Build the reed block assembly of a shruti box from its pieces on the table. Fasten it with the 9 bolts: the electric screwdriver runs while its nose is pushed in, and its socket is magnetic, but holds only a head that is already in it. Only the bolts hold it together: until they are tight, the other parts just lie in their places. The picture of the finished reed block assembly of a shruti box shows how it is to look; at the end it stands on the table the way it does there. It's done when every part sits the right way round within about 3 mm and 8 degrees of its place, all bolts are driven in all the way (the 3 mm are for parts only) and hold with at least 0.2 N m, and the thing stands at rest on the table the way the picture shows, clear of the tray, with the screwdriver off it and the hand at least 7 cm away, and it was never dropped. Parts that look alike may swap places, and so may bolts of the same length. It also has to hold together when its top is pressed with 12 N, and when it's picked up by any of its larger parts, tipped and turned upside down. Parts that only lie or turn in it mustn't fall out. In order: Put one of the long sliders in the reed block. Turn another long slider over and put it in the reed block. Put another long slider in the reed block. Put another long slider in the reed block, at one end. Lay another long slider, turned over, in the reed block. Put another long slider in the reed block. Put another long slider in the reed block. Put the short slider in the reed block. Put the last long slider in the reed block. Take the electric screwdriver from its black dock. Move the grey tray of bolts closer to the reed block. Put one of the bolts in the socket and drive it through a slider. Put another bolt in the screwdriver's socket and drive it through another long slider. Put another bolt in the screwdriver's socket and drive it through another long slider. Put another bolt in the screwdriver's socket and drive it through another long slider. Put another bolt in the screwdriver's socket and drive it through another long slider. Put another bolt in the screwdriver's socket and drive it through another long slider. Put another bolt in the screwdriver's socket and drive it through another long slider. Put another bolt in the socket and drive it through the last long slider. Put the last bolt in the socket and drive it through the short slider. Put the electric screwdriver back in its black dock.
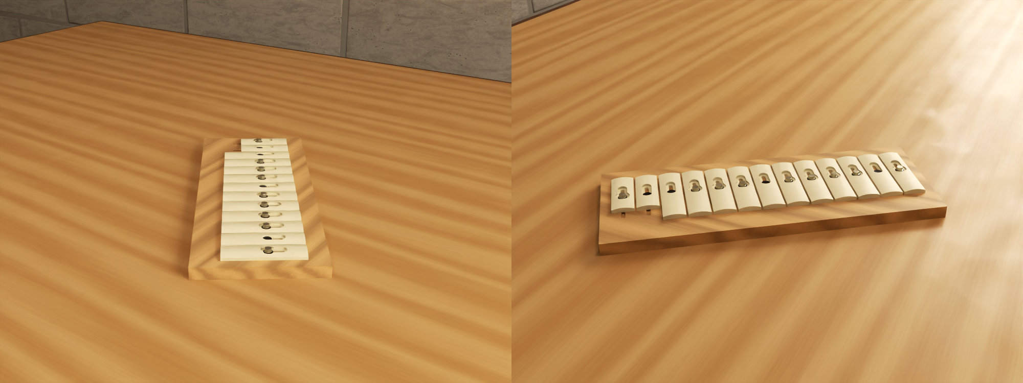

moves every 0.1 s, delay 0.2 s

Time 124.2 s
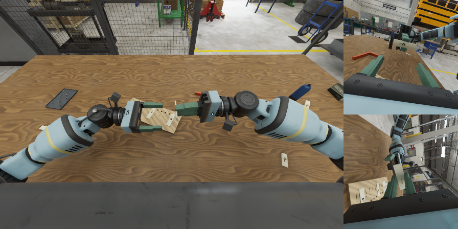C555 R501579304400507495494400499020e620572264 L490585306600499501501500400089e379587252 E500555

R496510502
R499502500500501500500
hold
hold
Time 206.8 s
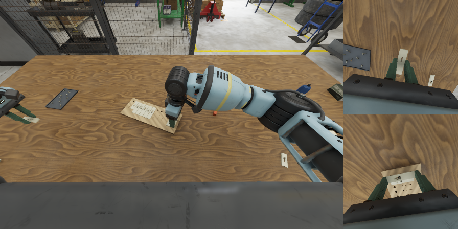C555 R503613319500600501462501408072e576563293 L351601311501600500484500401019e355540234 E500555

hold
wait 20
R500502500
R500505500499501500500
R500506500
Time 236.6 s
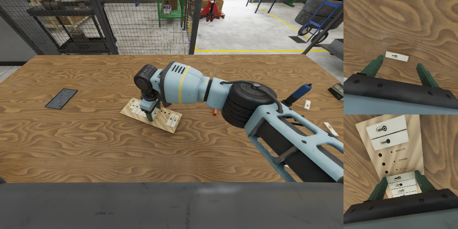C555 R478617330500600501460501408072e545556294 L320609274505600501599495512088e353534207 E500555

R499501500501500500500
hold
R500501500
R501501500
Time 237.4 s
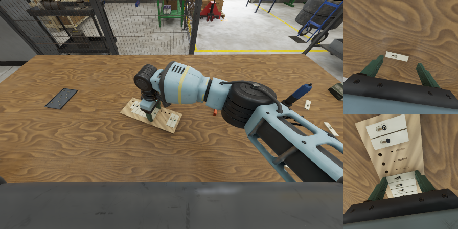C555 R478617330500600501461501408072e546556294 L320609274505600501599495512088e353534207 E500555

hold
hold
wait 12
R500501502501500500514
R500501502501500500510
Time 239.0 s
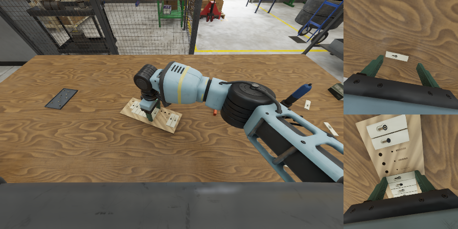C555 R477617330500600500461500408072e545556294 L320609274505600501599495512088e353534207 E500555

hold
hold
hold
hold
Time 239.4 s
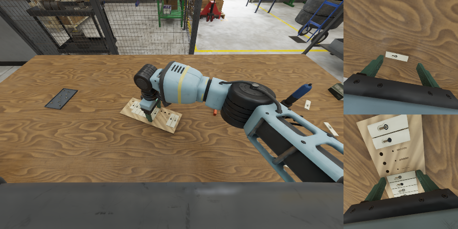C555 R478617331500600501461501408082e545556294 L320609274505600501599495512088e353534207 E500555

hold
hold
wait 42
L500500500500500500503
L497506499
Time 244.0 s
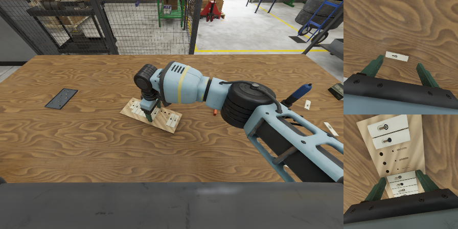C555 R478617331500600501461501408082e545556294 L320609274505600501599495512088e353534207 E500555

L494516498500501500493
L494519498
L496516499500501500494
L498513499
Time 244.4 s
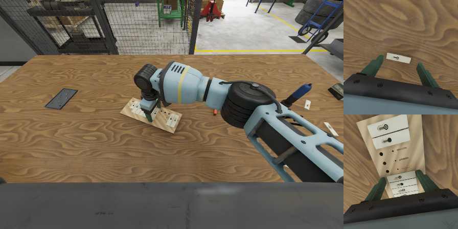C555 R478617331500600501461501408082e545556294 L318614273505600501599495511084e352534208 E500555

L498511499
L499507499
L500503500
hold
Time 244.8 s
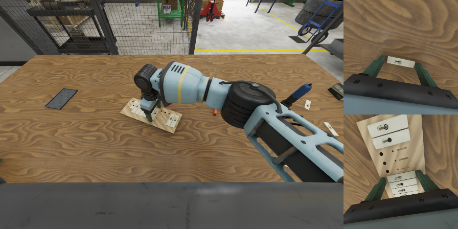C555 R478617331500600501461501408082e545556294 L317619272505600501599495510083e352536211 E500555

L500500500500500500486
hold
hold
hold
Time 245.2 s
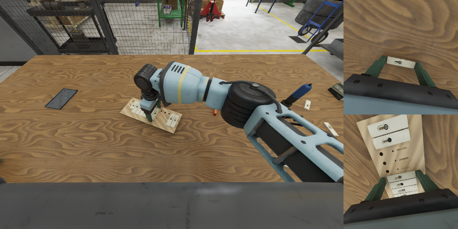C555 R478617331500600501461501408082e545556294 L317620272505600501599495510072e352536211 E500555

hold
L500500500500500500496
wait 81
R500499500 L500498501
R502488499500501500500 L502488501
R507475499500505500500 L506476503
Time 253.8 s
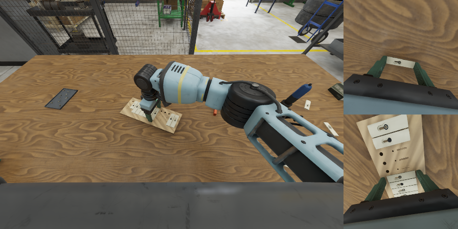C555 R478617331500600501461501408082e545556294 L317619272505600501599495510072e352536211 E500555

R519467502500519500500 L516472509500500501500
R531466504500533500504 L527473515
R538465506499540500500e536484505 L534476520500500501500
R539466507499541500500 L538479522500500502500
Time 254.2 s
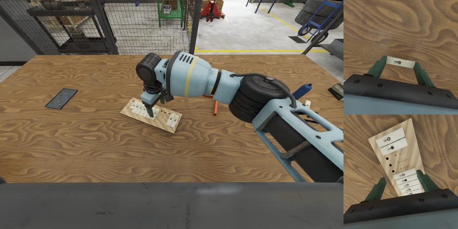C555 R486604331500600501437501422083e555550297 L324608276504600501599496510072e353533208 E500555

R539466506499541501500 L539485523
R540467504499542501500 L539490523499500501500
R539466503499542500500e533484497 L532494518
R539464504500542500500 L524497513
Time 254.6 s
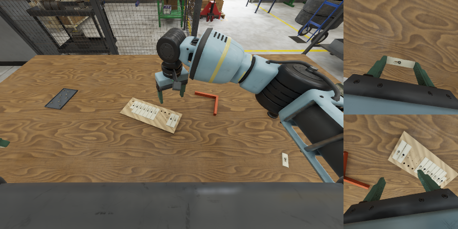C555 R501591334499600500405499468086e567546297 L339601285501600501599499510072e353533209 E500555

R539465506500542500500 L512499507501500500500
R541469508499543500500e530476492
R544473508500544501500
R547475508500545501500e532483488
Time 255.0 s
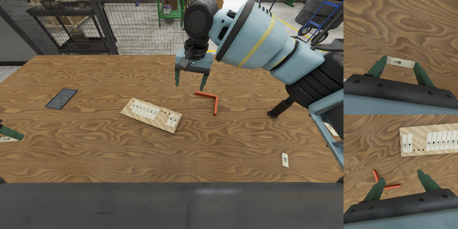C555 R521574336499600501408499539086e584536294 L347600290501600501599499510072e352535213 E500555

R549480508500544500500 Le500502500
R550482509500543500504e529487486
R550486508500543500500
R551486508501544500500
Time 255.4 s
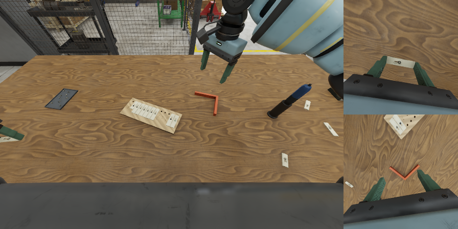C555 R539565339499600502446498584086e595531290 L347600290501600501599499510072e352534212 E500555

R553494507500543500500e525496485
R553495509501541500500
R553496510501541499500
R550496509500540499503
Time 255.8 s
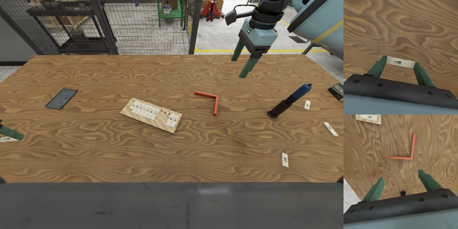C555 R565560343500600503517497598090e609528282 L347600290501600501599499510072e352535213 E500555

R542497506500534500500
R531499504501525499500
R517500503501514499496
L500500500
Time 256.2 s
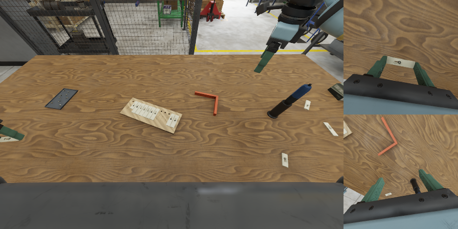C555 R582559346502600503561497579093e613528279 L347600290501600501599499510072e352535213 E500555

R500500500
hold
hold
hold
hold
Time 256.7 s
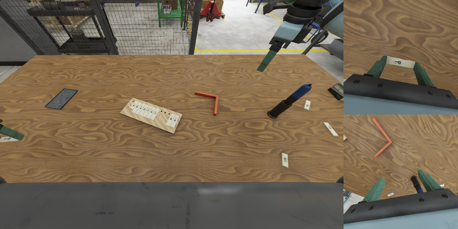C555 R585559346503600504567496574089e615528278 L347600290501600501599499510072e352535213 E500555

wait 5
B500498500
B500495500
R501500500 B500492500
B500488500
B500485500
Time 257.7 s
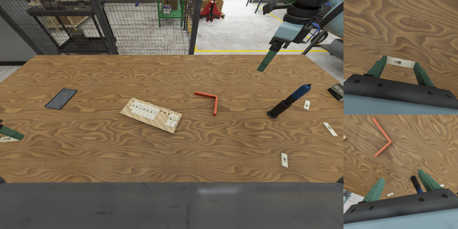C555 R585559346503600504566495575089e615528278 L348600290501600501599499510072e353535213 E500555

B500482500
B500480500
B501477500
B501474500
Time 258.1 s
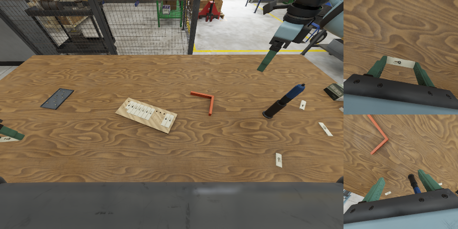C555 R585559346503600504566495575089e615528278 L347600290501600501599499510072e352535213 E500555

B500472500
B500470500
B500468500
B501466500
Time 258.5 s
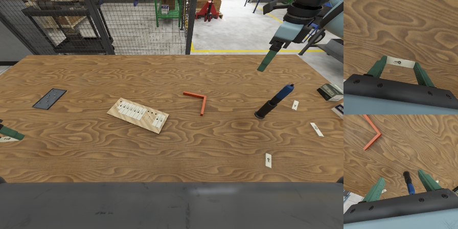C555 R585559346503600503566496575089e615528278 L347600290501600501599499510072e352535212 E500555

B501465500
B500463500
B500462500
B500462500
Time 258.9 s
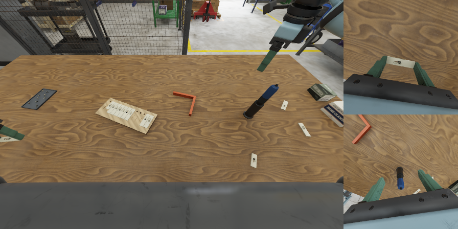C555 R585559346503600504566496575089e615528278 L347600290501600501599499510072e352535213 E500555

B501462500
B501462500
B500462500
B500462500
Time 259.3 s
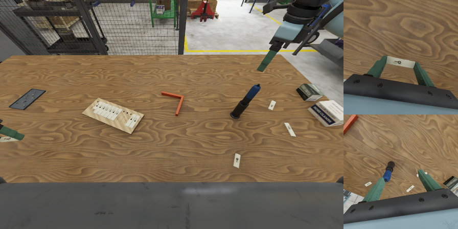C555 R585559346503600504566495575089e615528278 L347600290501600501599499510072e352535213 E500555

B501463500
B501464500
B500466500
B500468500
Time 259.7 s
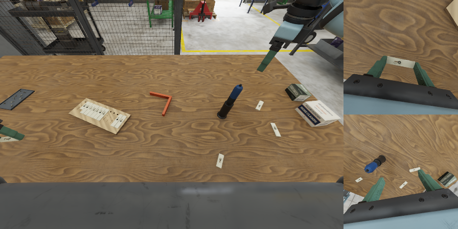C555 R585559346503600504566496575089e614528278 L347600290501600501599499510072e352535213 E500555

B500469500
B500471500
B501474500
B501475500
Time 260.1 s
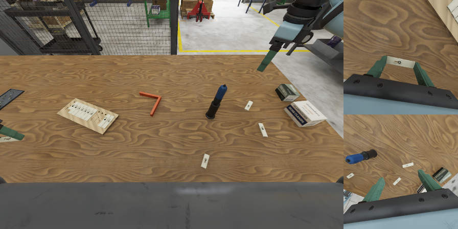C555 R585559346503600504566495575089e615528278 L347600290501600501599499510072e352535213 E500555

B500478500
B500481500
B500485500
B500488500
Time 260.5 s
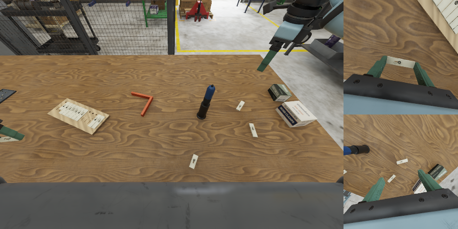C555 R585559346503600503566496575089e614528278 L347600290501600501599499510072e352535212 E500555

B500491500
B500494500
B500497500
hold
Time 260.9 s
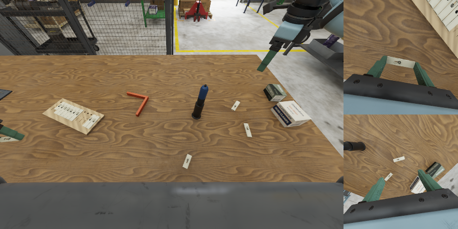C555 R585559346503600503566496575089e614528278 L347600290501600501599499510072e352535213 E500555

hold
hold
hold
hold
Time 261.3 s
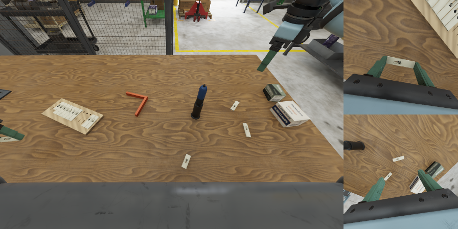C555 R585559346503600504566496575089e615528278 L347600290501600501599499510072e352535213 E500555

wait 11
R500504500
R500517500
R500530500
R500539500
R500543499
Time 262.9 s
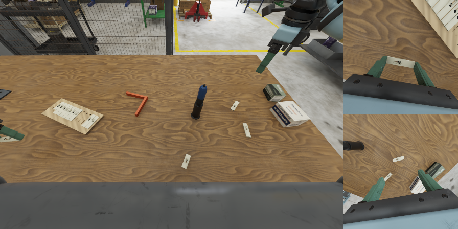C555 R585564346503600504566495575089e616532277 L347600290501600501599499510072e352535213 E500555

R501545499
R500545500e504516497
R499546500
R499545500
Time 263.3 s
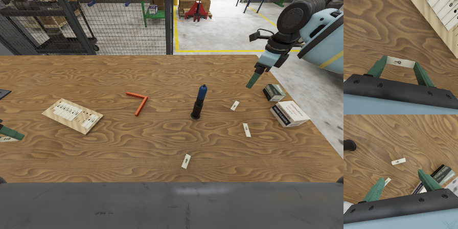C555 R585581346503600503566496575089e618538276 L347600290501600501599499510072e352535213 E500555

R500540500
R500534501
R500527501
R500518500500500500500
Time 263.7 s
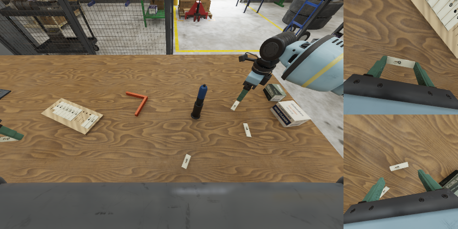C555 R585600346503600503566496575089e618545275 L347600290501600501599499510072e352535212 E500555

R500509500
R500502500
hold
hold
